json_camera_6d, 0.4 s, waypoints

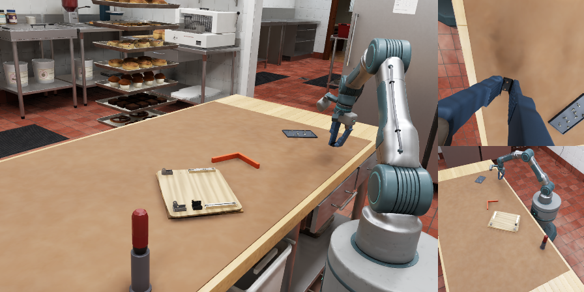R 477 -15 1650, -14 88 45, -57 -44 69, 17. Base. Camera 609, 7 -93 -36
{"arm": {"position": [0.477, -0.015, 1.650], "rotation": [-0.806, 0.158, -0.570, -0.574, -0.441, 0.690], "gripper": 0.017}, "base": [0.000, 0.000, 0.000]}

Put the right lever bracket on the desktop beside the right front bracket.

{"arm": {"position": [0.343, -0.013, 1.583], "rotation": [-0.849, 0.134, -0.512, -0.512, -0.450, 0.732], "gripper": 0.011}, "base": [0.000, 0.000, 0.000]}
